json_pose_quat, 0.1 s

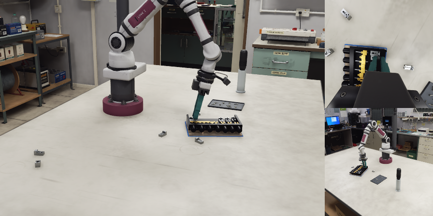R 329 -47 38, -20 -8 -98, -36 93 0, 12. Camera 661 -1350 532, -32 89 -33, 94 34 1
{"arm": {"position": [0.329, -0.047, 0.038], "rotation": [0.104, 0.185, -0.977, 0.019], "gripper": 0.012}}

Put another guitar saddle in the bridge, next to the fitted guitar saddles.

{"arm": {"position": [0.329, -0.048, 0.040]}}
